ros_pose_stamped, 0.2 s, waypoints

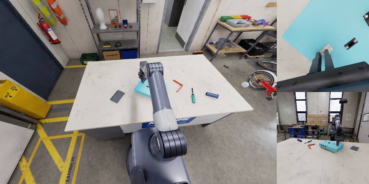R 700 26 80, -1 0 -100, -85 -53 0, 12. Base. Head -6 54. Camera 15 146 842, 58 -6 -81, -10 -99 0
pose: {position: {x: 0.6996, y: 0.0259, z: 0.0796}, orientation: {x: 0.874, y: -0.486, z: -0.003, w: 0.001}}
gripper: {position: 0.0116}
base: {forward: 0.0000, left: 0.0000, turn_left: 0.000}
head: {pan: -0.103, tilt: 0.941}

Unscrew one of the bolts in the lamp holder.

pose: {position: {x: 0.6994, y: 0.0254, z: 0.0797}, orientation: {x: 0.859, y: -0.513, z: -0.003, w: 0.001}}
gripper: {position: 0.0200}
